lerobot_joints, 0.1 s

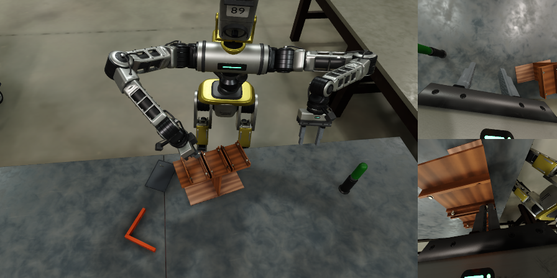R joints 117 41 -126 98 -43 62 102, 431 -127 981, -17 42 -89, -92 -39 -1, 6. L joints 132 74 -116 128 -92 80 52, 408 291 1063, 42 0 -91, 0 -100 0, 50. Torso joints 404. Base. Camera 1067 -77 1880, -62 0 -78, -4 100 3
{"right_j1.pos": 117.1, "right_j2.pos": 40.7, "right_j3.pos": -126.0, "right_j4.pos": 97.6, "right_j5.pos": -43.1, "right_j6.pos": 61.6, "right_j7.pos": 102.5, "right_grip.pos": 5, "left_j1.pos": 132.4, "left_j2.pos": 74.3, "left_j3.pos": -115.6, "left_j4.pos": 127.8, "left_j5.pos": -91.8, "left_j6.pos": 80.2, "left_j7.pos": 52.4, "left_grip.pos": 45, "t1.pos": 404.0, "forward.pos": 0.0, "left.pos": 0.0, "turn_left.pos": 0.0}

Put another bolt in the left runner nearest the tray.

{"right_j1.pos": 116.8, "right_j2.pos": 40.6, "right_j3.pos": -126.1, "right_j4.pos": 97.6, "right_j5.pos": -43.3, "right_j6.pos": 61.2, "right_j7.pos": 102.4, "right_grip.pos": 0, "left_j1.pos": 132.5, "left_j2.pos": 74.4, "left_j3.pos": -115.6, "left_j4.pos": 127.8, "left_j5.pos": -91.8, "left_j6.pos": 80.2, "left_j7.pos": 52.5, "left_grip.pos": 45, "t1.pos": 404.0, "forward.pos": -0.1, "left.pos": -0.1, "turn_left.pos": 0.0}
